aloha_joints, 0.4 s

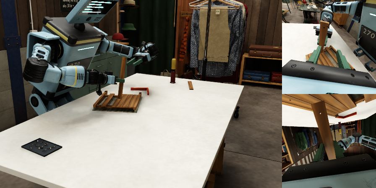R joints 108 59 -102 128 -27 -2 93, 450 -57 934, 33 91 -23, -94 32 -9, 29. L joints 94 44 -59 101 136 -69 111, 457 74 1011, -32 -88 -34, -93 37 -8, 50. Torso joints 376. Base. Camera 1224 -1442 1328, -40 87 -29, 91 42 2
[1.635, 0.774, -1.033, 1.759, 2.366, -1.203, 1.935, 0.46, 1.882, 1.023, -1.784, 2.233, -0.464, -0.039, 1.628, 0.27, 0.376, 0.000, 0.000, 0.000]

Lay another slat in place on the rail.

[1.756, 0.857, -1.065, 1.813, 2.238, -1.338, 1.970, 0.48, 2.375, 0.816, -2.232, 2.199, -0.096, -0.105, 1.429, 0.21, 0.376, 0.000, 0.000, 0.000]
